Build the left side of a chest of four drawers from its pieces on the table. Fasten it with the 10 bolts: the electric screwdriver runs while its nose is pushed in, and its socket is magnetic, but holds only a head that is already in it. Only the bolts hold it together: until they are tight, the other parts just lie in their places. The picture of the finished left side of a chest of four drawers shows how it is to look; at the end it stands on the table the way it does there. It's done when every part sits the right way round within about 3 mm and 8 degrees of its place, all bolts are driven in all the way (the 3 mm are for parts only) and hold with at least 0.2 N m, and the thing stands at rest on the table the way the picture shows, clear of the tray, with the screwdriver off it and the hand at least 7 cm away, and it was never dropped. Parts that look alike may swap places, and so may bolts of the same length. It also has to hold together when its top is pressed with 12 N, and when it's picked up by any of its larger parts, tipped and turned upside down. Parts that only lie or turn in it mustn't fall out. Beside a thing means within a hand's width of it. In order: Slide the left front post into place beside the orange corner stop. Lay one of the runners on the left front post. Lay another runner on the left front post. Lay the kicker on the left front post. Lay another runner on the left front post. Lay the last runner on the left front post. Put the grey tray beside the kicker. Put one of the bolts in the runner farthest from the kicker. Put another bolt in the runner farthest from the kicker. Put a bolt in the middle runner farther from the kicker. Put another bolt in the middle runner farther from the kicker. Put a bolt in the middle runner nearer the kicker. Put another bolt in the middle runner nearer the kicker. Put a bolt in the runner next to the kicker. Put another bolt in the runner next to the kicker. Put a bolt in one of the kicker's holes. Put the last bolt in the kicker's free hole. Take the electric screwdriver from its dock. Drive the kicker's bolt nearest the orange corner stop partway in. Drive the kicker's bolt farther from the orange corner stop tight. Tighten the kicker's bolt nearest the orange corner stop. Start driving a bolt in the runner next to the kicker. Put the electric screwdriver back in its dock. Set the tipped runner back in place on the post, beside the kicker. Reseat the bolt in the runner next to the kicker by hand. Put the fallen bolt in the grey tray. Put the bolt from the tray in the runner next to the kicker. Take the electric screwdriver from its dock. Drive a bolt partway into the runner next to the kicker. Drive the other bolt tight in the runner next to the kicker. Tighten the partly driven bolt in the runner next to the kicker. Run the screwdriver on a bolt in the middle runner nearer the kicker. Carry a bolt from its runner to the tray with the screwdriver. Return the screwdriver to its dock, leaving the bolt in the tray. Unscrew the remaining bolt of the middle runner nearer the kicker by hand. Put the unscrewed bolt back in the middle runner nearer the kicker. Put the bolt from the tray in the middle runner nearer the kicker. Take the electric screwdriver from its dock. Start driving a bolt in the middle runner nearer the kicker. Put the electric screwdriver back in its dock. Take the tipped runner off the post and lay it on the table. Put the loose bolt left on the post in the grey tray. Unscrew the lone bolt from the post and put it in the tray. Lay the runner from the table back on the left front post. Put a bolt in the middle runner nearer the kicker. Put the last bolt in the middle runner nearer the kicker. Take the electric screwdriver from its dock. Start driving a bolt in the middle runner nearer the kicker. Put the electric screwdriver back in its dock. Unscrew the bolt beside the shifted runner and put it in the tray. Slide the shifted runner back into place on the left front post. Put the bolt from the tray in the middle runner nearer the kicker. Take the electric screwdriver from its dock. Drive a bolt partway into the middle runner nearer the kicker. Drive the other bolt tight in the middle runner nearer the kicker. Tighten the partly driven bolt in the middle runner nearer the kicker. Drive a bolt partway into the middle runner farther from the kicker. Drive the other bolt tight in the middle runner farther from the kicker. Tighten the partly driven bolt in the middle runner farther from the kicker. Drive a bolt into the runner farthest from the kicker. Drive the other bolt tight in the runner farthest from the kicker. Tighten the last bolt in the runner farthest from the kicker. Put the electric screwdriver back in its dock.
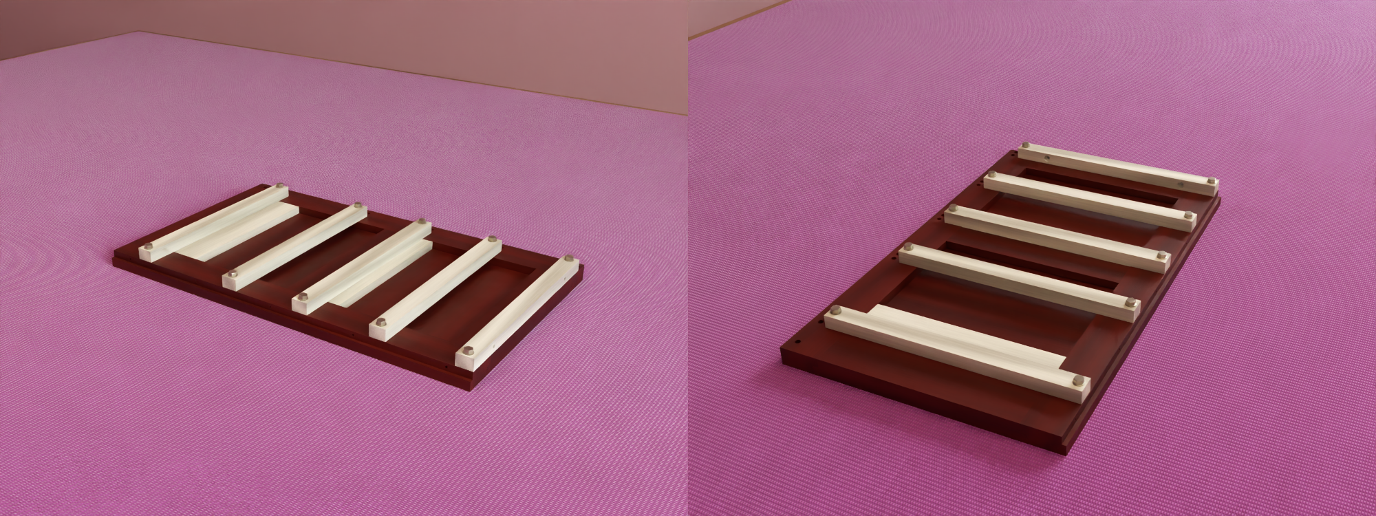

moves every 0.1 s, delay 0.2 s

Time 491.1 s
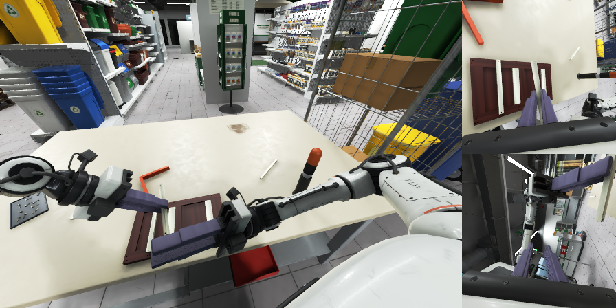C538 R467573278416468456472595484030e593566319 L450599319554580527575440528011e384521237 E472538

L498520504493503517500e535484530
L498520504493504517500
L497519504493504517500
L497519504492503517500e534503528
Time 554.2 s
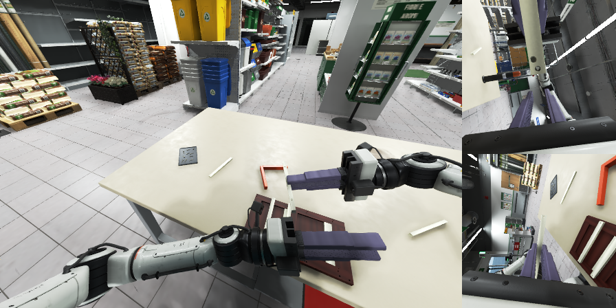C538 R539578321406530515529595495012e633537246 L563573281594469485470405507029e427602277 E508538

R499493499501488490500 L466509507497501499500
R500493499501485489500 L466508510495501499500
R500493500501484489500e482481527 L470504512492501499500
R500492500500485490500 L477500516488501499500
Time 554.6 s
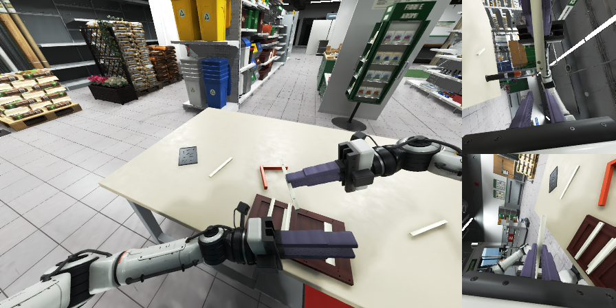C538 R539576320408539503539592500012e630533252 L553576283594469486470405509029e417602273 E508538

R500492499500486491500 L483497518486502498500
R500494499500488493500 L488495520484503498500
R500496500500492495500 L490493521482503498500
R500498500500496497500 L491492521482502497500
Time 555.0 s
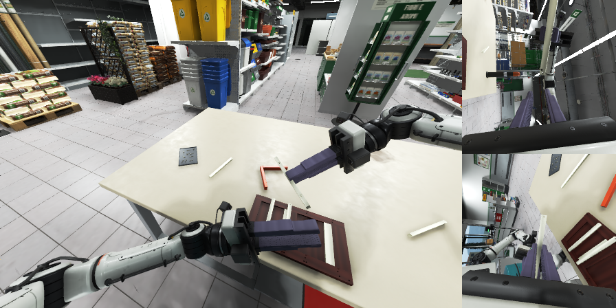C538 R539574320416552483551585511012e622527263 L542577289593465489469408525029e409601270 E508538

L492492521482502497500
R500500500 L492492521482503497500
L491491521482504496500
L491491522482504496500e497495506
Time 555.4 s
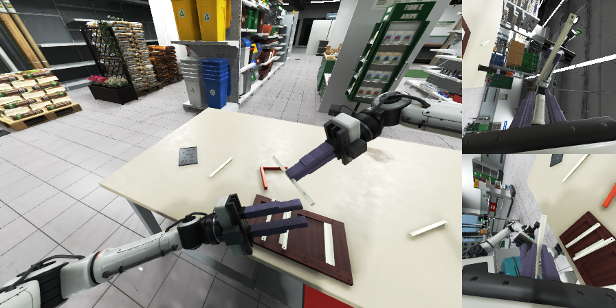C538 R539572320421557477555582516012e618525267 L538574298591460496467420550029e408600270 E508538

L491492522482504496500
L491492521482504496500
L491492521483504496500
L491491521483504495500
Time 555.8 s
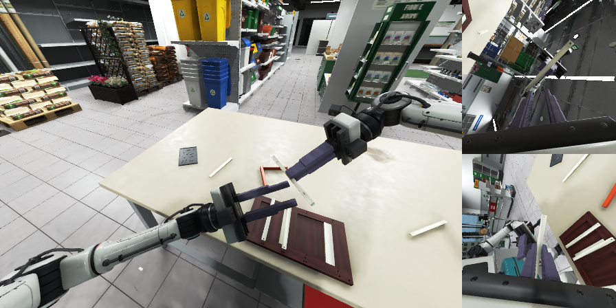C538 R539572320421557477555582515012e618525267 L534571307589454502467439572029e407597273 E508538

L491491522483504495500
L491492522483504495500
L491492522483505494500
L491492521483505494500
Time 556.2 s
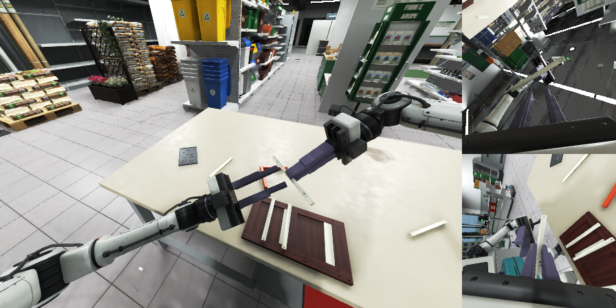C538 R539572320421557477554582515012e618525267 L530567316586450509469462587029e406596274 E508538

L491492521483505494500
L491492521484505494500
L491491521485505493500
L496490520486505494500
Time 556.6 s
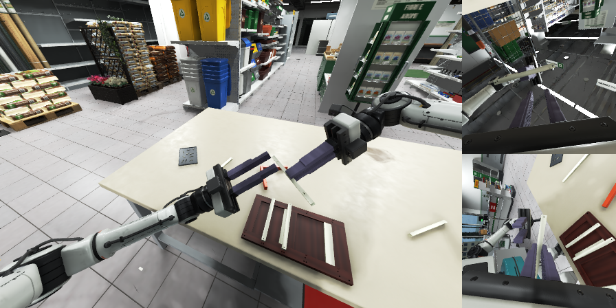C538 R539572320421557477554582515012e618525267 L527564325582446516474489596029e406595276 E508538

L503487518488504495500
L511484516491503496500
L517482515494502497500
L523480514496501499500
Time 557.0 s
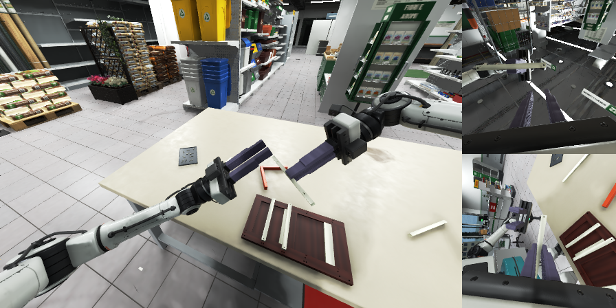C538 R539572320421557477555582515012e618525267 L525559333579442522481511598029e408593279 E508538

L529478512498500500500
L532476511499500500500
L532476510
L526481508
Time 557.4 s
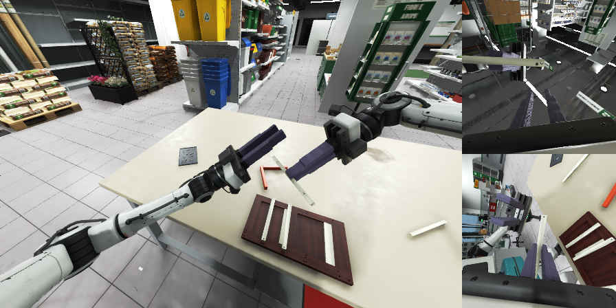C538 R539572320421557477555582515012e618525267 L535550339578442523484518597029e418592286 E508538

L518487505
L509493503
L503498501
hold
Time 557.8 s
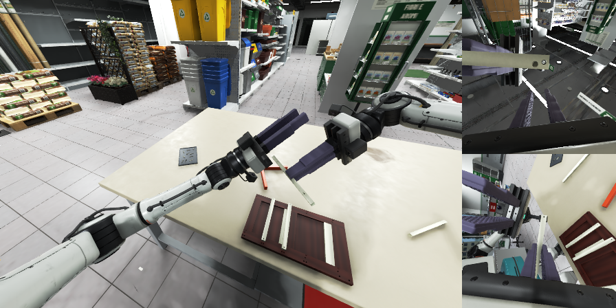C538 R539572320421557477555582515012e618525267 L547541342578442523484518597029e429590292 E508538

hold
hold
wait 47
L495504499
L488509496
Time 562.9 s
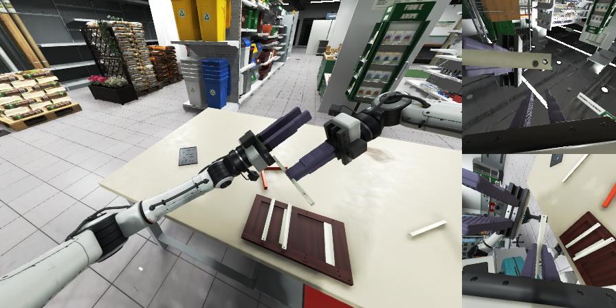C538 R539572320421557477554582515012e618525267 L547541342578442524484518597029e430590292 E508538

R499502500502498500500 L480515494501501502500
R498504501505496499500 L473519493502501505500
R497507501509493498500 L472520492504502509500
R496510501512491498500 L476518493505503514500
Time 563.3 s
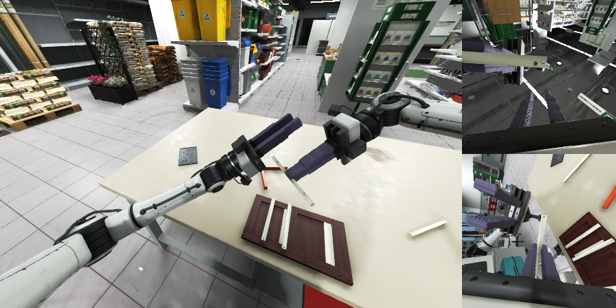C538 R539573320421557477554582518012e618525267 L541546341579444523484517597029e424590290 E508538

R496512502514489498500 L479516494506504516500
R496512503514488498500 L480516495507505517500
R495513503514488497500e494497505 L479516495507505517500
R495513502514488497500 L478516496507505517500
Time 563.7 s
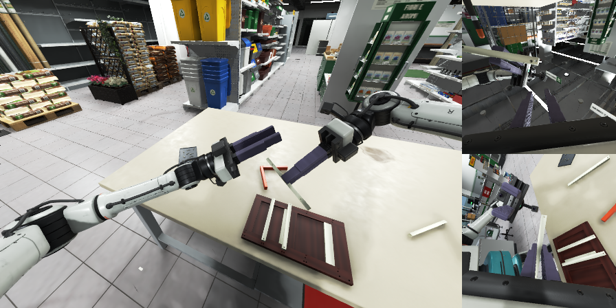C538 R538578321427564477552575541012e617525269 L530554338590460516486506599029e407580290 E508538

R495512502514488497500 L478516495507505517500
R495512503514488497500 L478516495507506517500
R495513503514487497500 L478516495507507517500
R496513502513486497500 L477517496507507517500
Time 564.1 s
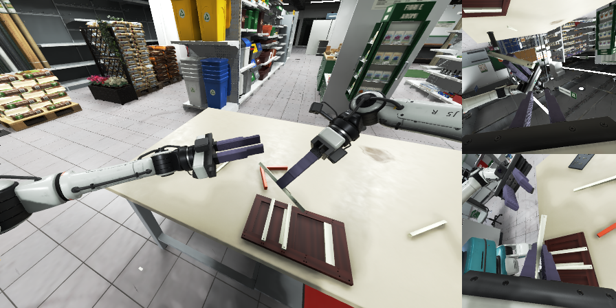C538 R535583322434572478546561564012e614525271 L520560336598483506493493600029e394562291 E508538

R496512503513486497500 L477517495507507516500
R495512503512486497500 L476517495507507516500
R495512502512486497500 L476517495507508516500
R495513502512486497500 L475517495507509516500
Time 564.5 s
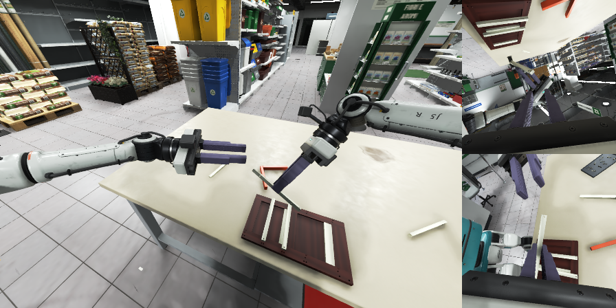C538 R534589323442579480532545584012e612525273 L509567334600507495506482598029e388548290 E508538

R496512503512486496500 L475516495507509516500e499478499
R496512503511485496500 L475516496507509516500
R496512503510485496500 L475516496506508516500
R496512503510485496500 L474517496505507516500
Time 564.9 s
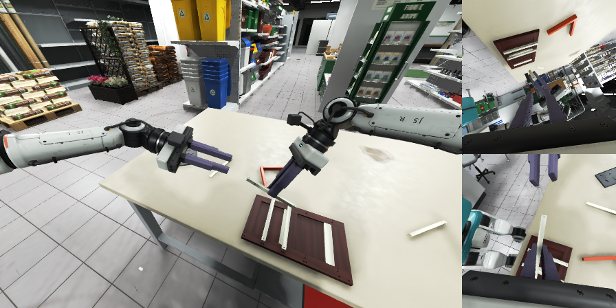C538 R532595324450585483514527595012e609526276 L498574333594531485524475594029e386539289 E508538

R495511502510484496500 L472517497505504517500
R495512502509484496500 L471518497505502518500
R496512503509484496500e488498507 L470518496505501518500
R496512503509484495500 L470518497504501519500e497484493
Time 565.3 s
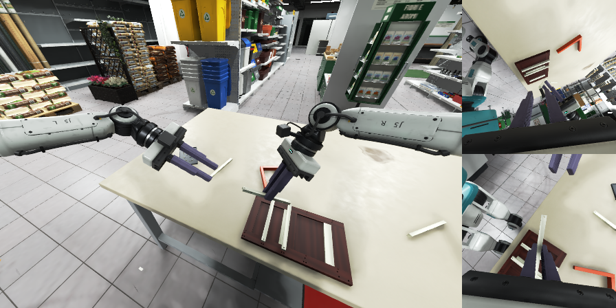C538 R530600325459590485492513599012e605526279 L485582331582554481537476590029e385532287 E508538

R495511502508483495500 L469518497504500519500
R496511503507483495500 L469517497504500519500
R496512503507484495500 L468518497504500519500
R495512503507484495500 L468516498504501519500
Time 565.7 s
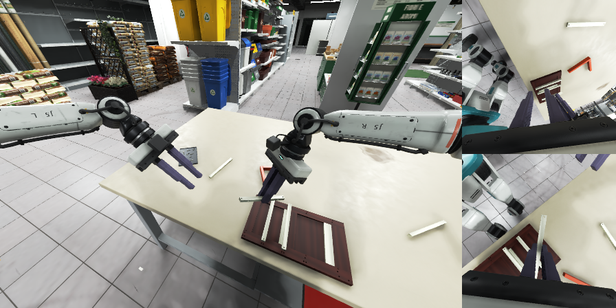C538 R528605327469594487467502594012e600525282 L472589330563576485544481588029e384526284 E508538

R495512502507483495500 L468516498504501519500
R496511503506483495500 L468517498504500519500
R496511503505482495500 L468517497504500518500e500497498
R496511503505482495500 L467515497504500518500
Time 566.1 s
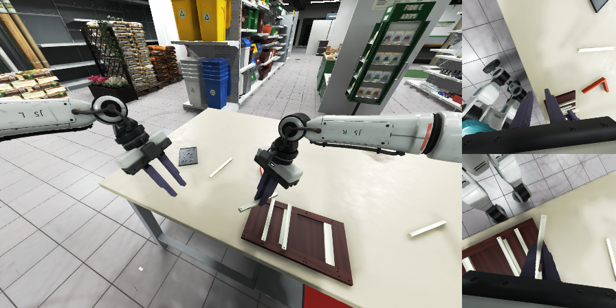C538 R526610328480597491444496583012e594526285 L458595329540591490548488587029e383522282 E508538

R495511503505483495500 L468514498504500518500e500503500
R496510502505483494500 L471513498504500518500
R496511503504483494500 L476512498503500514500
R496511503504482494500 L483507499502501510500e500503502
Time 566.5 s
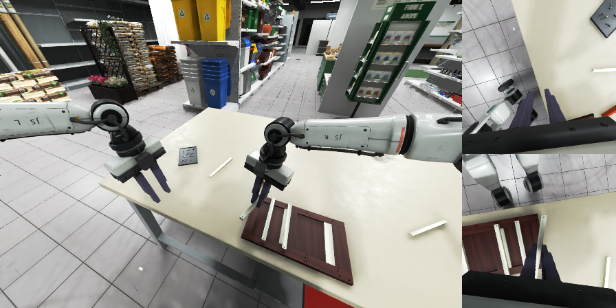C538 R524615330490599494424496565012e588527288 L444601328514599496550496586029e382520281 E508538

R496513502503485495500 L490504500501500505500
R497514502503489496500 L497502500500500502500
R498515502502493498500 L500500500
R499515501501497499500
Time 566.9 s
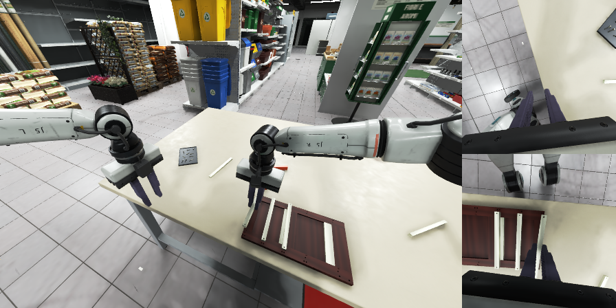C538 R522620331499600497411500545012e582528290 L438604328502600499550500586029e382522281 E508538

R500511500
R500506500
R500503500
R500502500500499500500
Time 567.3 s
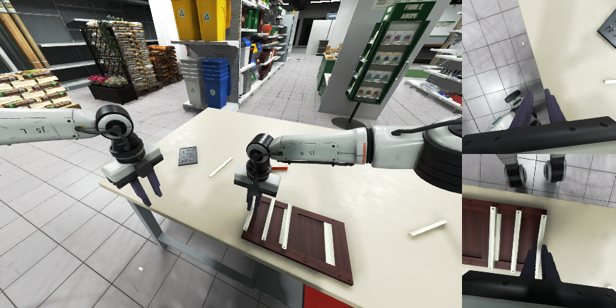C538 R522625331501600499409501541012e579531291 L438603327501600499551501586029e383522281 E508538

hold
R500501500
hold
hold
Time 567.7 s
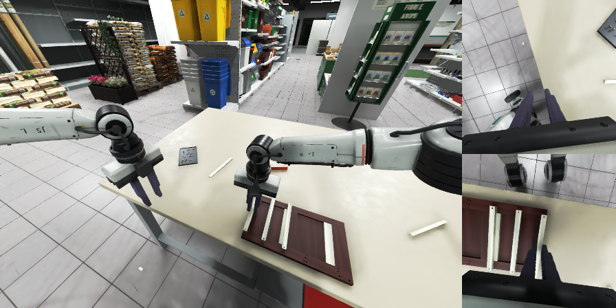C538 R522626331501600499408501540012e579532292 L438603328501600499551500586029e383522281 E508538

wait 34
R499501500
R499502499
R499503498
R500503499
R500503500
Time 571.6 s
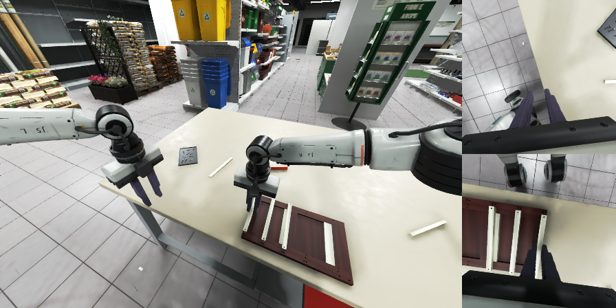C538 R522627331501600499408501540012e579532292 L438603328501600499551500586029e383522281 E508538

hold
R500501500
hold
hold
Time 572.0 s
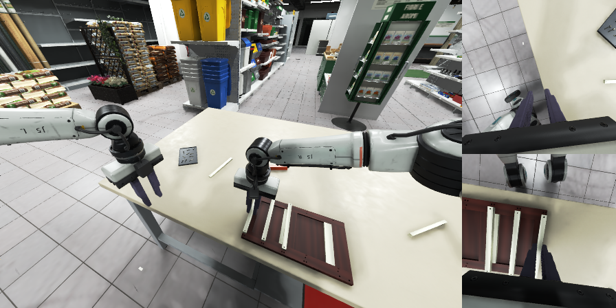C538 R522628331501600499408501540012e579533292 L438603328501600499551500586029e383522281 E508538

R501501500
hold
R500502500
R500502500
R500503500
R500504500
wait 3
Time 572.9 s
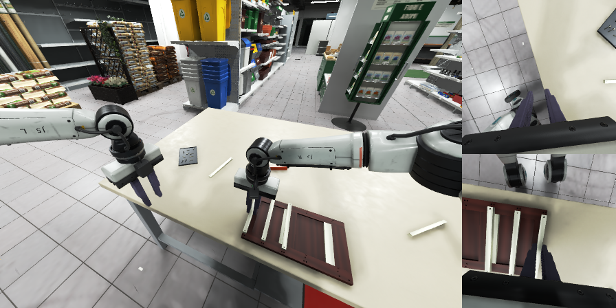C538 R522628331501600498408501540012e579533292 L438603328501600499551500586029e383522282 E508538

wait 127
E497500
E479500
E450500
E424500
E414500
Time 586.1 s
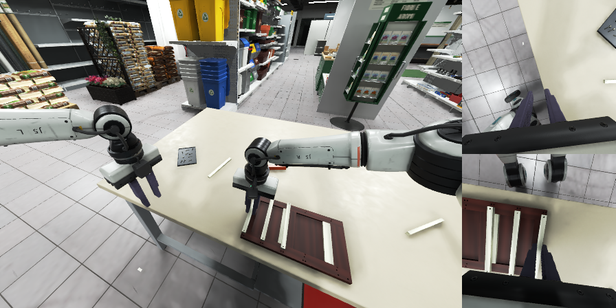C538 R521628331501600499408501539012e579533293 L437603327501600499550500587029e382522281 E507538

E428500
hold
hold
hold
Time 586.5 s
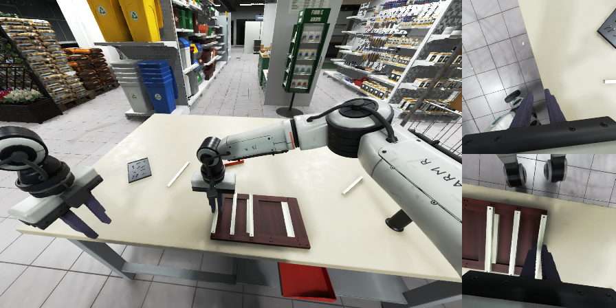C538 R488631332501600499400501509012e555536313 L410606303502600499521500598029e372525242 E488538

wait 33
R500503500
R500502500
R500500500500500500515
Re499496499
hold
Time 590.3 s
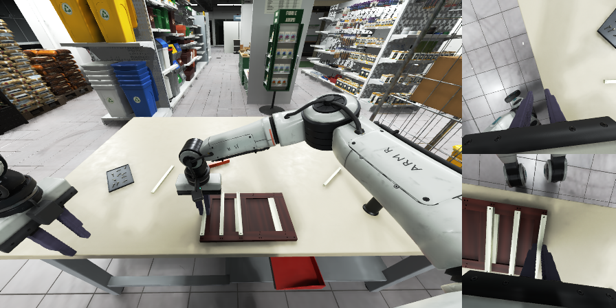C539 R477628327501600499400501499012e545533315 L402604290502600499511500599029e370522225 E484538

hold
R500497500
R501490500
R505483502500501500503
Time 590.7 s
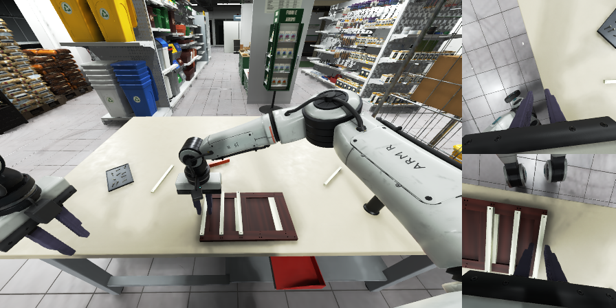C539 R477628329501600499400501499027e545532317 L402603292502600499511500599029e370522227 E484538

R517482506500504500500
R531486510500506500500
R541493513500508500500
R547498515500509500500
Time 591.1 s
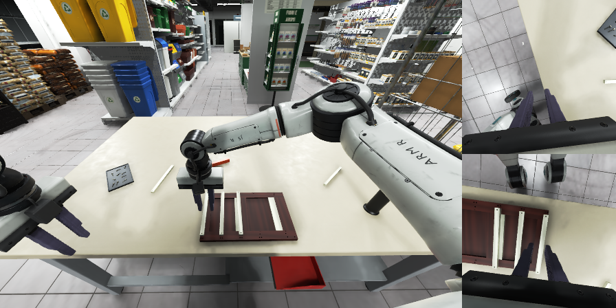C539 R480622330501600499400501502030e549528317 L402603292502600499511500599029e370522227 E484538

R550500515500510500500
R551501515499510499500e541495495
R551501515499509499500
R550500515500509499500
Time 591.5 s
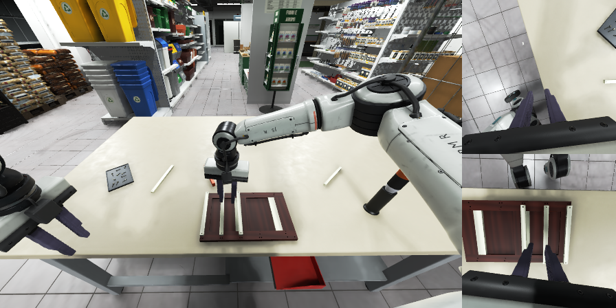C539 R500620336500600500401500515030e567526317 L402603292502600499511500599029e370522227 E484538

R551501515500510499500
R550500515500510500500
R550500516500510500500e533500486
R550500516500510499500
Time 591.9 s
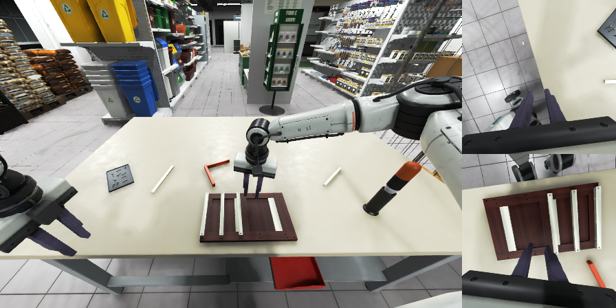C539 R522621340500600499404501529030e585526310 L402604289502600499511501599029e370522225 E484538

R549500515500510499500
R550501515500510499500
R550500516500509500500
R550500515500509500500
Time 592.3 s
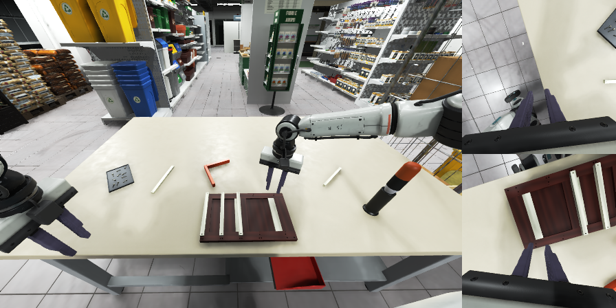C539 R544621347500600499410501543030e599527304 L402604290502600499511500599029e370522225 E484538

R550500515500510499500e520510486
R551501515500510499500
R551501515500510499500
R550501516500510499500
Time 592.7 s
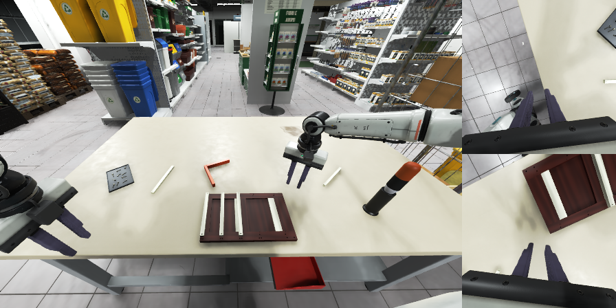C539 R566621354500600499417501556030e609531297 L402604289502600499511500599029e370522225 E484538

R550500516500510500500
R551501515500509500500
R550502515501509499500
R545504514501509499500
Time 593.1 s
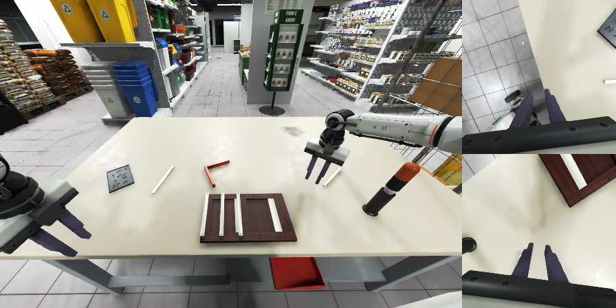C539 R588622360500600498426501568030e614534293 L402605290502600499511500599029e370522225 E484538

R533509511500507499500
R519514507500504499500
R508516503
R503514501
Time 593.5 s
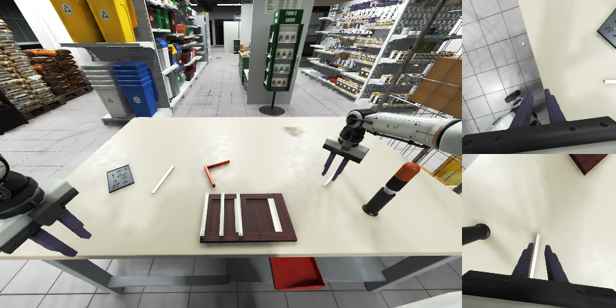C539 R607624366499600498435501576030e613537294 L402605290502600499511500599029e370522225 E484538

R501509500
hold
R500500500
hold
